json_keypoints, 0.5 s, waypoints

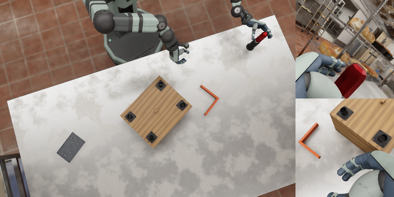R 544 14 259, 25 74 -62, 38 -66 -64, 30, tips 12 18 104, 20 61 105, 6 61 105, -8 34 55. L 670 457 164, 90 -43 1, -43 -90 0, 81, tips 13 11 103, 18 -89 104, 3 -90 106, -11 -90 102. Base. Camera 766 -361 1418, -13 8 -99, 56 83 0
{"right": {"points": [514.3, -75.4, 333.5, 534.9, 30.5, 275.2, 553.8, -2.6, 243.1], "thumb": [12.0, 18.2, 104.4], "index": [19.7, 60.6, 105.3], "middle": [5.7, 60.8, 104.8], "ring": [-8.4, 33.9, 55.3]}, "left": {"points": [562.2, 509.5, 162.8, 648.5, 412.1, 163.5, 692.2, 502.7, 163.8], "thumb": [12.6, 10.5, 103.1], "index": [18.0, -88.6, 104.4], "middle": [2.9, -89.7, 105.5], "ring": [-10.7, -90.3, 101.9]}, "base": [0.0, 0.0, 0.000]}

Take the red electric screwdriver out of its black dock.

{"right": {"points": [514.5, -75.5, 333.3, 535.1, 30.5, 275.1, 554.1, -2.7, 242.9], "thumb": [12.1, 18.0, 104.4], "index": [19.7, 60.7, 105.3], "middle": [5.7, 60.8, 104.7], "ring": [-8.4, 34.0, 55.4]}, "left": {"points": [601.8, 493.2, 163.0, 688.4, 396.1, 163.5, 731.8, 486.9, 163.7], "thumb": [12.7, 10.5, 103.1], "index": [18.0, -88.8, 104.4], "middle": [2.9, -89.8, 105.5], "ring": [-10.6, -90.5, 101.9]}}
